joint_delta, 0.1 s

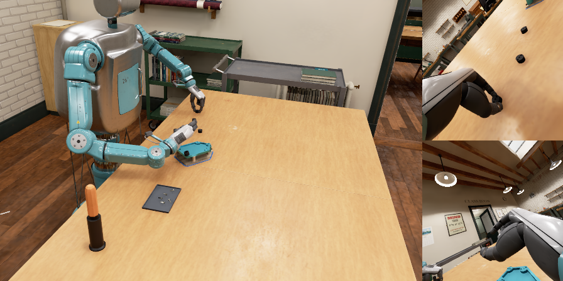R joints 13 27 -18 89 141 -52 -48, 452 -103 155, -10 99 -6, 83 12 54, 24, tips 15 20 124, 15 74 125, 7 43 74. L joints -40 67 15 122 44 -33 19, 346 391 15, 0 0 -100, -97 26 0, 8, tips 15 -30 124, 15 -61 125, 7 -45 62. Torso joints 279. Base. Camera 869 -1420 783, -21 87 -45, 97 26 4

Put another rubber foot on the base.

R458485520544482559544499t500500500m500500499 L500500500500500499500492t501491498i501509497m500501500
